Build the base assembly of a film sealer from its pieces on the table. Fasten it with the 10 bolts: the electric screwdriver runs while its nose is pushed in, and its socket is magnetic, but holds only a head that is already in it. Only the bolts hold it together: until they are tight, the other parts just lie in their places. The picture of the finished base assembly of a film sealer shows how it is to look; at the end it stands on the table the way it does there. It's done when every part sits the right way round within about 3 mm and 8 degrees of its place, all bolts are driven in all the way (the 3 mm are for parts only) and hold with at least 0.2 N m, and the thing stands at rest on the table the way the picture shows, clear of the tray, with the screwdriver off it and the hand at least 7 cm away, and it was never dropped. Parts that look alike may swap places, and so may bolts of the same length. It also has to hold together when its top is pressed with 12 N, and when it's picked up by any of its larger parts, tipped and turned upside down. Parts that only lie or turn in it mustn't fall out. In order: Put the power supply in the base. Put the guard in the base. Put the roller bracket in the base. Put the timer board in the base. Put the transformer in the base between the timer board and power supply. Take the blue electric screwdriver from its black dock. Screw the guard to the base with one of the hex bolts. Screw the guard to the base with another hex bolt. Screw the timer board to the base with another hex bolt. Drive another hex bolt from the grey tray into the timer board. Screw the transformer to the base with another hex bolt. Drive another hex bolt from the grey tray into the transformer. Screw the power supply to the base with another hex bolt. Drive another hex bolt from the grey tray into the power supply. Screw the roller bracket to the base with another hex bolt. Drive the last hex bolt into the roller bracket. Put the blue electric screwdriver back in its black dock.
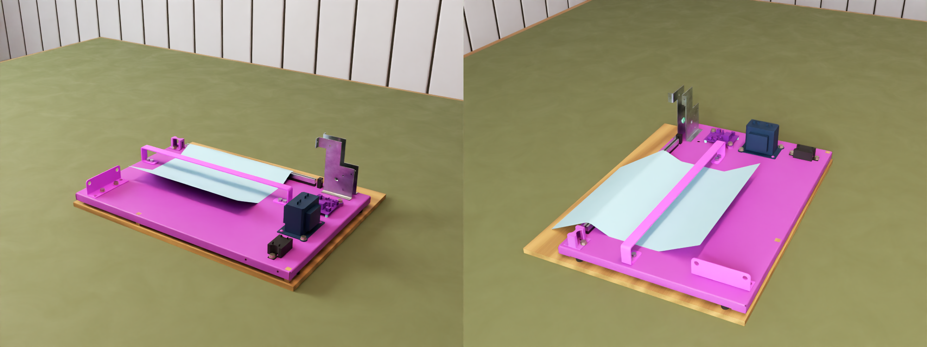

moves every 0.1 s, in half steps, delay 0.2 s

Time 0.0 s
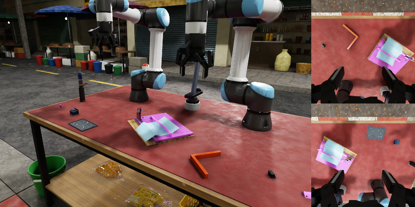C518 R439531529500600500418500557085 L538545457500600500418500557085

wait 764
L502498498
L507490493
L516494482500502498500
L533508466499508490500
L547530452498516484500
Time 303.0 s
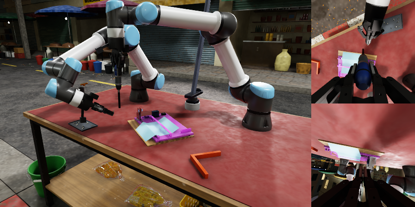C518 R447599499578550536451513586002 L457549499500600500446500584029

R522512499
R512508500
hold
R500500500
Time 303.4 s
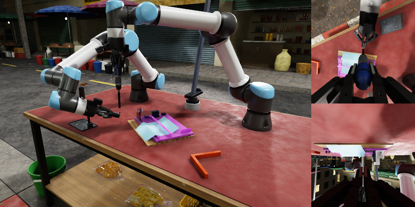C518 R453601498584539539458500591002 L457549499500600500446500584029

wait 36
L500500500
L498506498
L498510498
L500516502
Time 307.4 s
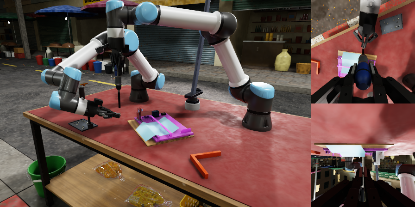C518 R454601498584539539458500591002 L457549499500600500446500584029

L499520504
L500520502
L500516502
L502508502
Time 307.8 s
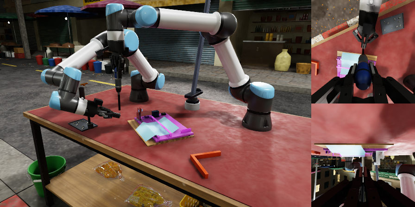C518 R454601498584539539458500591002 L457552499500600500446500584029

L502502502
hold
hold
hold
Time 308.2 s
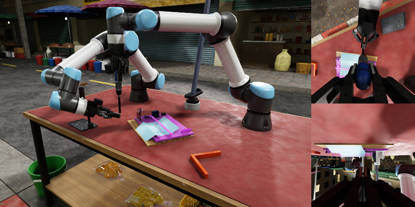C518 R454601498584539539458500591002 L457555500500600500446500584029

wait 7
L500500500
L500502500
L500504500
hold
hold
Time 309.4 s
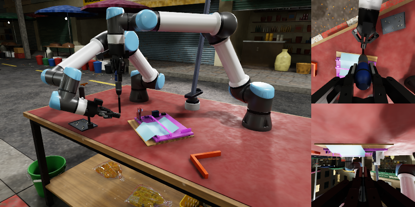C518 R454601498584539539458500591002 L457555500500600500446500584029

R500498500
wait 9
L500500500500512500500
L500500500500526500500
L500500500500532500500
L500500500500534500500
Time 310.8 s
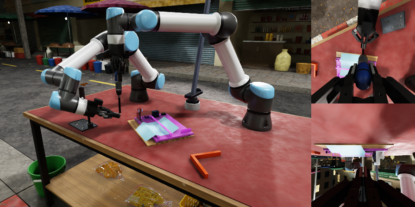C518 R454601498584539539458500591002 L457555500500600500449500586029

L500498500500536500500
L500496500500536500500
L500496500500534500500
L500498500500534500500
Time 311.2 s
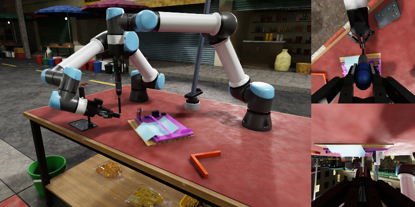C518 R454601498584539539458500591002 L457556500500600500474500596029

L500498500500536500500
L502498500500536500500
L502498500500534500500
L500498500500534500500
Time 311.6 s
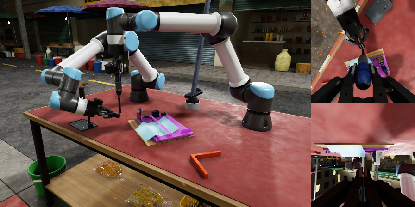C518 R453601498584539539458500591002 L457556500500600500500500600029

L498498500500534500500
L498498500500536500500
L500498500500534500500
L500498500500534500500
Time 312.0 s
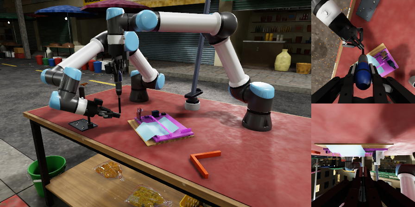C518 R453601498584539539458500591002 L457556500500600500527500596029

L500498500500524500500
L500498500500510500500
hold
hold
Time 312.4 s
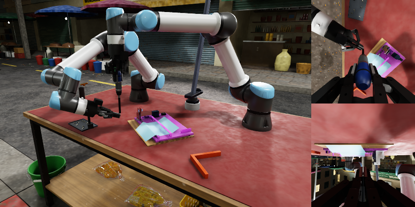C518 R454601498584539539458500591002 L457556500500600500549500587029

hold
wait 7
R500500500500500500514
R500500500500500500504
hold
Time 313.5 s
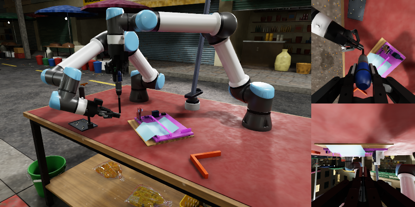C518 R454601498584539539458500591003 L457556500500600500549500587029

hold
hold
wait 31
R498500498 L502496500
R493502495 L502490500
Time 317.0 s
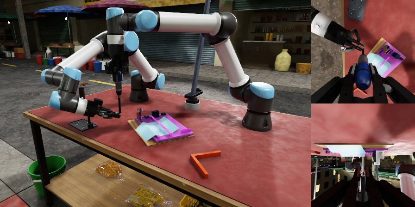C518 R454601498584539539458500591010 L457556500500600500549500587029

R481498491 L506482497
R467492488498500500500 L517474490
R455486490489496505500 L539472479500496500500
R444482499472490515500 L565480468500490500500
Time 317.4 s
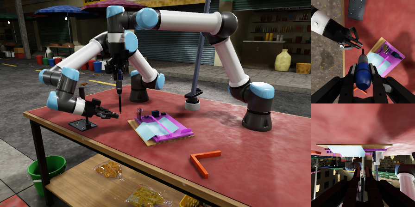C518 R451601497584539539458500591010 L458553499500600500549500587029

R436480510457484523500 L582492458500488500500
R432484524450482528500 L590502457500486500500
R433492536450480532500 L593512453500484498500
R436498546449478536500 L595518452498484498500
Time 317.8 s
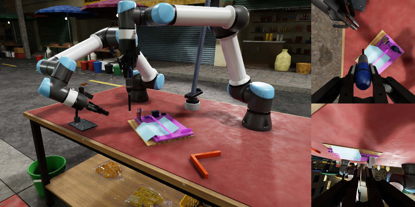C518 R438597497575557534449516585010 L473550492499600500543500590029

R437510552451478538500 L595528450498486498500
R439516553454478543500 L595540450500486500500
R441522553458478545500 L585550454500486498500
R443526553462478547500 L563556466498486498500
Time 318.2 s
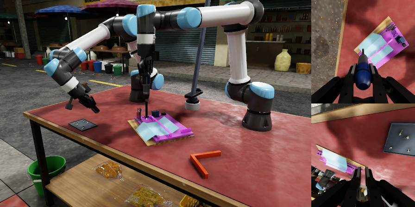C518 R423598508553583518431529567010 L494556481499600500532500595029

R445534551463480550500 L539554479498490498500
R449540548467480550500 L517542490
R456544543472482549500 L504526497500498500500
R468544528476488543500
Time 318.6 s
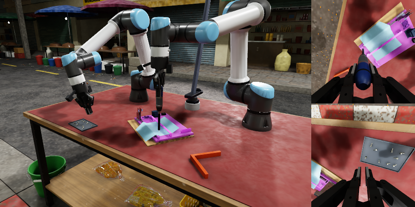C518 R411605519521598498414519547010 L506568474500600500524500597029

R480540518484492534500 L498500500
R491530507
R498520502499498506500
hold
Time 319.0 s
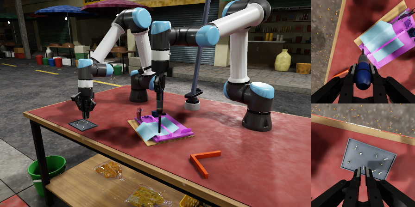C518 R405613524495599484407501538010 L506570474500600500523500597029

R502504500500500502500
hold
hold
hold
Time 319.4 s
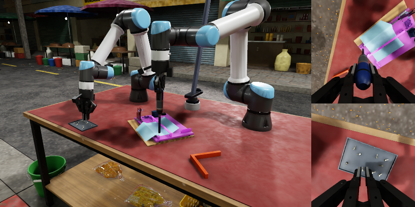C518 R405615524493598484407500537010 L506570474500600500523500597029

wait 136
L500500500
R498502498 L500502498
R499506496 L502506496
R501510496 L502510496
R501514496 L500512498
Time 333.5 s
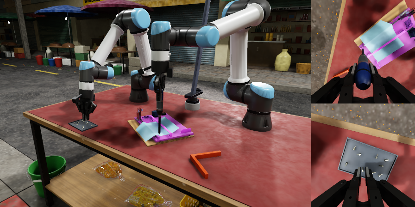C518 R404616524493598484407500537010 L506571474500600500523500597029

R498514498500498500500 L500510498
R498514498 L500508498
R498512498
R500510498 L500502500
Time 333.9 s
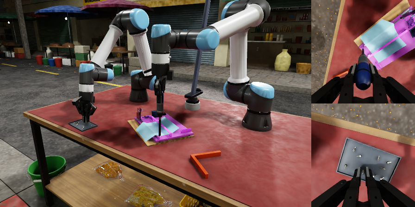C518 R404619523494599484407500536010 L506573473500600500523500597029

R500506498
R500504498
hold
hold
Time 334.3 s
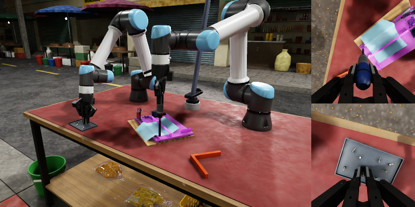C518 R404621522494599484407500536010 L506574473500600500523500597029

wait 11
L498500502
hold
hold
hold
hold
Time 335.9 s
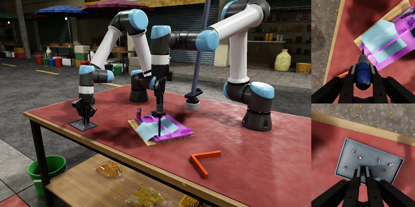C518 R404621522494599484407500536010 L506574473500600500523500597029

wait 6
R500502500500500500495
R500502500500500500495 L502500500
L502502500
L500502500
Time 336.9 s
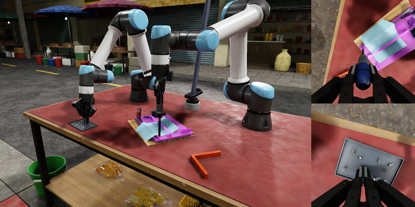C518 R404621522494599484407500536002 L506574473500600500523500597029

hold
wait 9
L500500500
hold
L498500500
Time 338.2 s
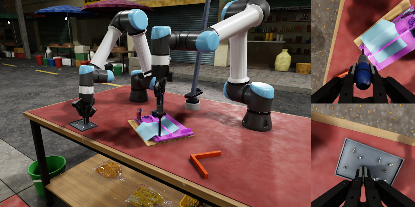C518 R404621522494599484407500536002 L506575473500600500523500597029

hold
L498500500
hold
hold
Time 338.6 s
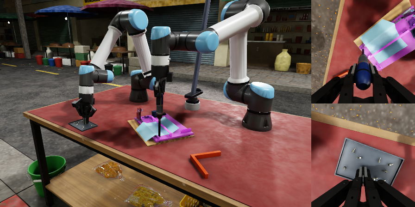C518 R404621522494599484407500536002 L506575473500600500523500597029

L498498502
hold
hold
hold
hold
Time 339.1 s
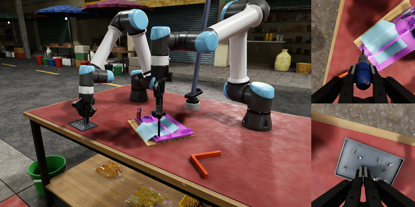C518 R404621522494599484407500536002 L506575473500600500523500597029

hold
hold
hold
hold
hold
L502498500
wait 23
R500496500 L500502498
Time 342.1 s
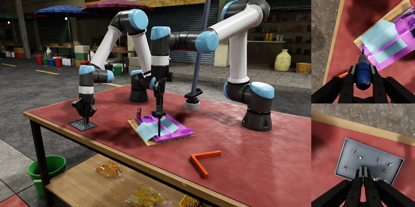C518 R404621522494599484407500536002 L506575473500600500523500597029

R500490502 L500506498
R504476501500500498500 L500508500
R508462499503502492500 L500510500
R519452492509506479500
R533446482516512466500 L500508500
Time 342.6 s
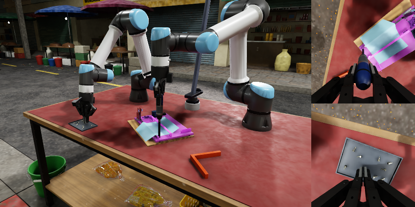C518 R405618523494599484407500536002 L506576473500600500523500597029

R548450474526516457500
R559458467530518453500
R565466464534518454500
R565470462536520454500
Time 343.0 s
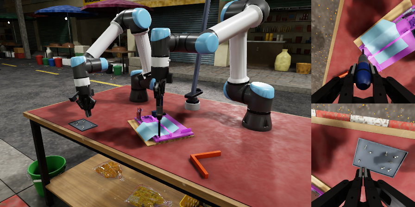C518 R411607519515599495412516545002 L506577473500600501523500597029

R566478460538522454500
R566486458542522457500
R568492458546522459500
R568492460547522462500
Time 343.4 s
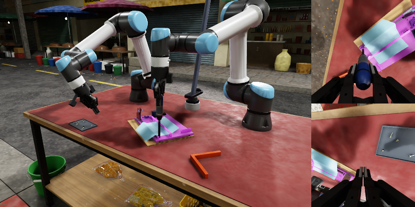C518 R425601511547587515428528563002 L506577473500600500523500597029

R570494461551522464500
R571498465552520468500
R566506472548518472500
R557510479541516477500
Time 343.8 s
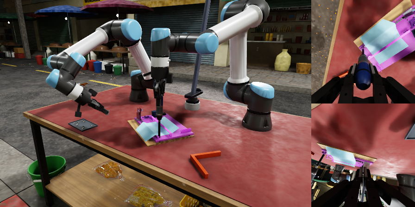C518 R440599502571563532447518583002 L506577473500600500523500597029

R540512489526510485500
R527512497
R514506502
R506502501500500498500
